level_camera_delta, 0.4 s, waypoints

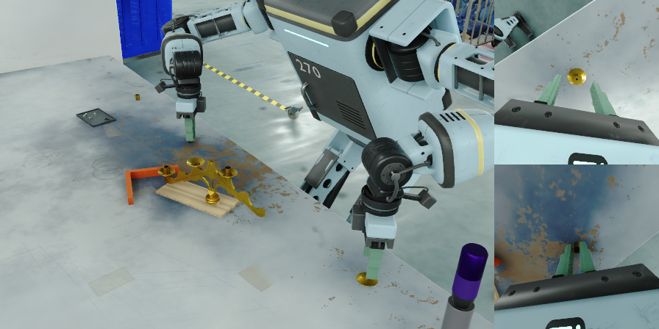R -156 659 1371, 0 100 0, 12 0 99, 13. L 234 639 790, -1 100 0, -12 0 -99, 55. Base. Camera 1442, 0 48 88, 100 -1 0

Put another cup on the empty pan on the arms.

R499490497500500500495
